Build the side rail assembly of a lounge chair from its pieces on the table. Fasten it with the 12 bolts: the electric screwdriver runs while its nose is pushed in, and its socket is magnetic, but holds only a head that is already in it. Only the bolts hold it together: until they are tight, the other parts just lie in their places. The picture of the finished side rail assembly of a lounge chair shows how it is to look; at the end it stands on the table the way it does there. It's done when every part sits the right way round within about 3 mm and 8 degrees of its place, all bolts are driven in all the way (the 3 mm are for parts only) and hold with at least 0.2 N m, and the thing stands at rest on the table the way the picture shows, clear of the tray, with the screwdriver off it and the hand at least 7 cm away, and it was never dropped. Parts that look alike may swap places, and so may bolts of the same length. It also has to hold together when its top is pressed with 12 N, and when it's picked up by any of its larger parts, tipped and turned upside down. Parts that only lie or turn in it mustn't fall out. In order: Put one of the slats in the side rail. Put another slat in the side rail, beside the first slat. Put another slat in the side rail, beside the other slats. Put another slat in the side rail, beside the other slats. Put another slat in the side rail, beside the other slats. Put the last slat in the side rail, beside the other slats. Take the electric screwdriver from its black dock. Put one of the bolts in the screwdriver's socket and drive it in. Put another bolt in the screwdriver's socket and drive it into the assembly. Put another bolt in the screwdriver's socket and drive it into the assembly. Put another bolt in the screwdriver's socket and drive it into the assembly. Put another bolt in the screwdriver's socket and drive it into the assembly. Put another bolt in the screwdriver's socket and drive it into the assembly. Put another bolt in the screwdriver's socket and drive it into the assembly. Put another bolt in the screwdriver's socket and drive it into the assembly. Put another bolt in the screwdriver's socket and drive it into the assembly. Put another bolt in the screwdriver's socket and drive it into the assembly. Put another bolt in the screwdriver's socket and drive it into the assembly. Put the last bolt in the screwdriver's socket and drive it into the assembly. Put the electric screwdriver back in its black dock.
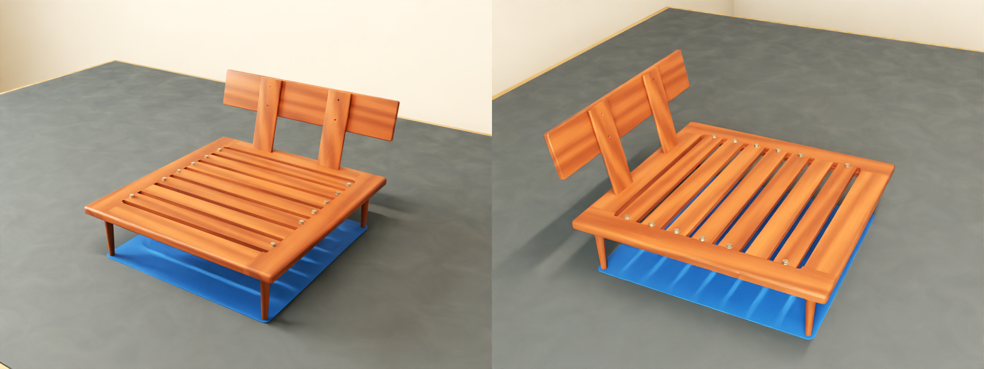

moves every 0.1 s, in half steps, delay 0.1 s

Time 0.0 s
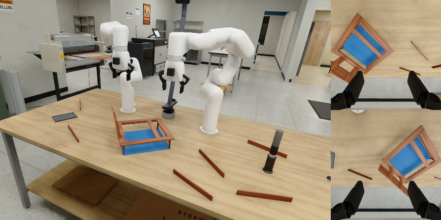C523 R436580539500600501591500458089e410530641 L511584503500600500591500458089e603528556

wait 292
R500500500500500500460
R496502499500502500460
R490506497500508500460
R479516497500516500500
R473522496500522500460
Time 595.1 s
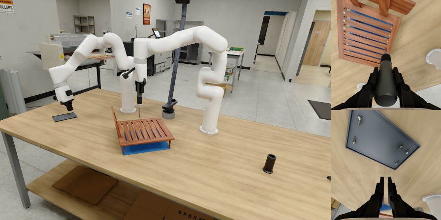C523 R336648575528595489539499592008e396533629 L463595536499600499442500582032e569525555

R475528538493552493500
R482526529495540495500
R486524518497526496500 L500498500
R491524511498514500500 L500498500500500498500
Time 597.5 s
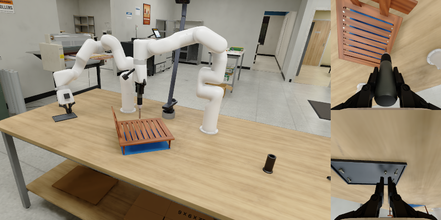C523 R330658583526593473573500569008e391537636 L463596536500600499442501582032e568525554

hold
hold
hold
hold
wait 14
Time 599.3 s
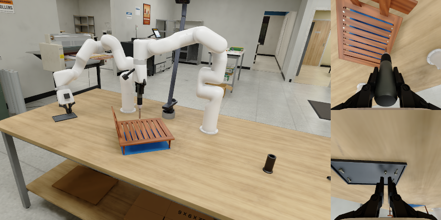C523 R330658583526593473573500569008e391537636 L463596536500600499442501582032e568525554

hold
hold
hold
hold
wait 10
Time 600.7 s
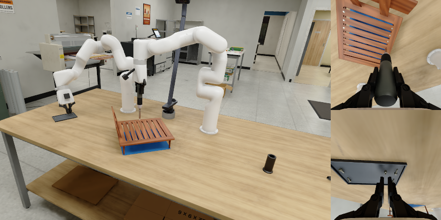C523 R330658583526593473573500569008e391537636 L463596536500600499442501582032e568525554

hold
hold
hold
hold
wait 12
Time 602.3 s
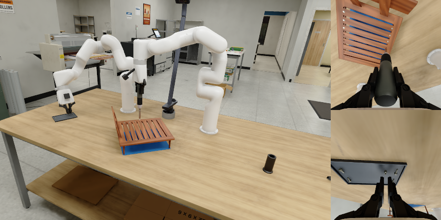C523 R330658583526593473573500569008e391537636 L463596536500600499442501582032e568525554

hold
hold
hold
hold
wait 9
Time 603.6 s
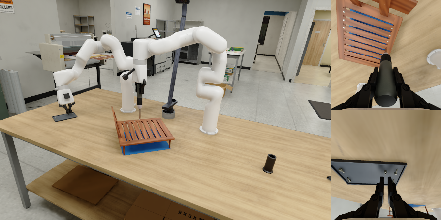C523 R330658583526593473573500569008e391537636 L463596536500600499442500582032e568525554

hold
hold
hold
hold
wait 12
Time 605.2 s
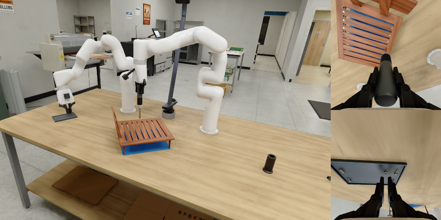C523 R330658583526593473573500569008e391537636 L463596536500600499442500582032e568525554

hold
hold
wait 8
R500502500
R500504500500502500500 L498500500
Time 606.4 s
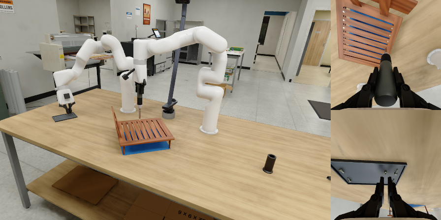C523 R330658583526593473573500569008e391537636 L463596536500600499442500582032e568525554

R500508498 L496502501
R500510498500502500500 L496504501
R500512498 L498504500
R500510500 L500506500
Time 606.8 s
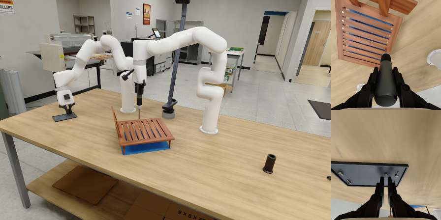C523 R330660583526593472574500568008e390538636 L463597536499600499442500582032e568526553

R500508498 L500506500
R500504500 L500504500
R500504500 L500502500
L498502500
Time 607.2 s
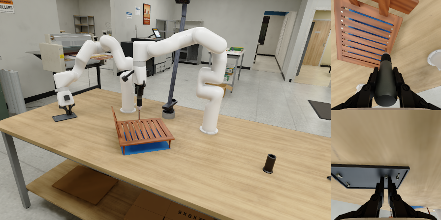C523 R330661583526593472574500568008e389539636 L463599536500600499442501582032e568526553

hold
hold
L500498500
hold
hold
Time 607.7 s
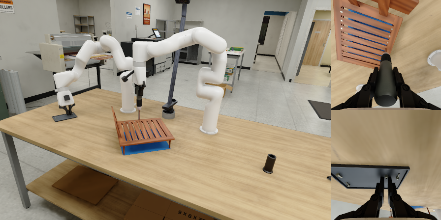C523 R330661583526593472574500568008e389539636 L463599536500600499442501582032e568526552

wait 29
R500504500500500500495
L500500500
L500504500
L502504500
R502504502500500500494 L502502500
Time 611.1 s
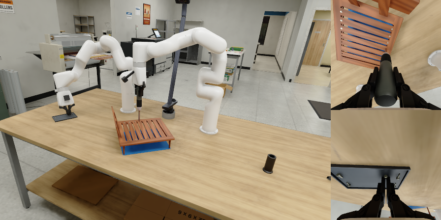C523 R329661583526593472574500568003e389539636 L463600536500600499442500582032e568526552

R502498502 L500500500
L500502498
R500504500 L497502496
L499502496
